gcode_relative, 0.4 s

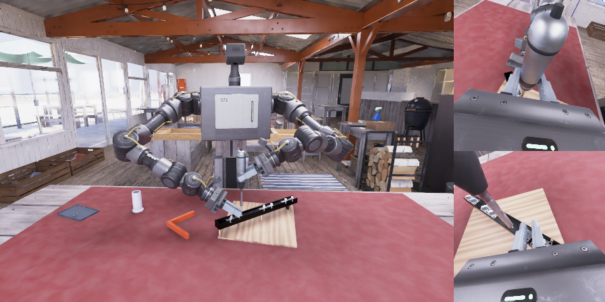R 510 -49 74, 30 83 -47, 94 -34 0, 11. L 479 -36 208, -6 -87 -48, -100 9 -2, 35. Base. Camera 1359 -188 527, -96 11 -24, 11 99 0

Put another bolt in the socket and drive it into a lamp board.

T2 G91 G1 X-7.4 Y-3.7 Z-22.6 A1.3 B-3.3 C0.0 S0.5
